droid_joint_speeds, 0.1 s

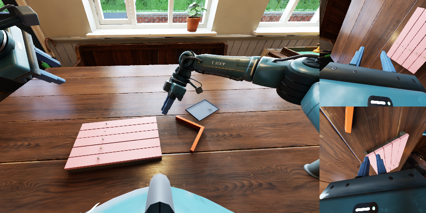R joints 95 19 -103 69 -50 77 -49, 494 -20 85, -32 41 -85, -95 -8 32, 20. L joints 95 76 -64 124 -96 84 -22, 452 298 277, 63 -11 -77, -74 -38 -56, 48. Torso joints 273. Base. Head 0 42. Camera 113 0 447, 74 0 -67, 0 -100 0

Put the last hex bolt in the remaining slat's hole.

[0.18, 0.11, -0.27, -0.17, -0.31, 0.22, 0.28, 0.82, 0.00, -0.01, 0.00, 0.00, 0.00, 0.00, 0.00, 0.56, 0.001, 0.000, 0.000, 0.00, 0.00, 0.00]
